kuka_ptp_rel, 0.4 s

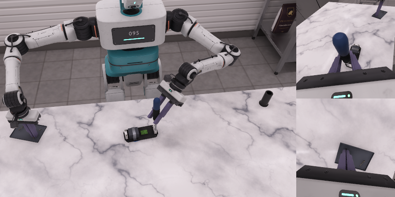R joints 76 82 -86 88 -92 80 19, 407 -530 775, 0 0 -100, -21 -98 0, 2. L joints 67 46 -66 115 75 -58 4, 497 37 900, 35 -61 -71, -87 -49 0, 30. Torso joints 277. Base. Camera 1164 -101 1821, -65 11 -76, 16 99 0

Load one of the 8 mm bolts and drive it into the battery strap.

R: PTP_REL {A1 0.01, A2 0.03, A3 0.00, A4 0.07, A5 -0.02, A6 0.00, A7 0.04}
R: GRIP(0.4)
L: PTP_REL {A1 4.17, A2 -0.74, A3 2.55, A4 -0.34, A5 4.08, A6 -4.27, A7 0.70}
L: GRIP(0.0)
